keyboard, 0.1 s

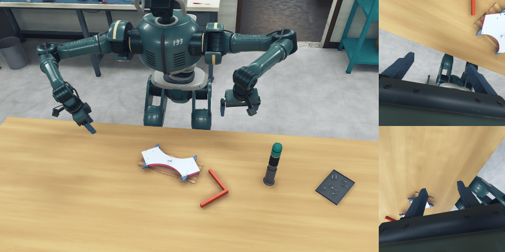R -461 952 944, 25 96 10, -39 0 92, 62. L 156 819 866, -1 96 27, -100 0 -5, 110. Base. Camera 1123, -3 72 70, 100 4 0

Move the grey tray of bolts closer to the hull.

B 0 17 0.0
